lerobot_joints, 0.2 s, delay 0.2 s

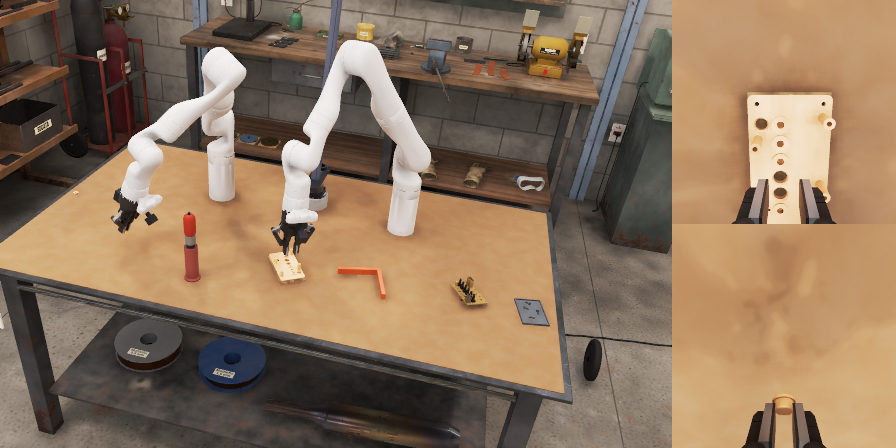R joints 27 47 50 110 -19 38 -76, 457 -485 69, -11 -37 -92, 97 -24 -2, 11. L joints 44 36 12 102 -16 42 -57, 423 41 85, -2 -6 -100, 56 -83 4, 21. Camera 1915 461 1125, -84 -16 -52, -23 97 8
{"right_j1.pos": 26.9, "right_j2.pos": 46.8, "right_j3.pos": 50.3, "right_j4.pos": 110.3, "right_j5.pos": -18.7, "right_j6.pos": 38.2, "right_j7.pos": -75.6, "right_grip.pos": 13, "left_j1.pos": 44.4, "left_j2.pos": 36.1, "left_j3.pos": 12.3, "left_j4.pos": 102.4, "left_j5.pos": -15.9, "left_j6.pos": 42.3, "left_j7.pos": -56.6, "left_grip.pos": 25}

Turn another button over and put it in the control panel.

{"right_j1.pos": 23.2, "right_j2.pos": 38.4, "right_j3.pos": 46.5, "right_j4.pos": 106.9, "right_j5.pos": -24.7, "right_j6.pos": 54.0, "right_j7.pos": -77.0, "right_grip.pos": 5, "left_j1.pos": 22.8, "left_j2.pos": 32.9, "left_j3.pos": -0.3, "left_j4.pos": 104.1, "left_j5.pos": -31.7, "left_j6.pos": 46.7, "left_j7.pos": -35.6, "left_grip.pos": 30}
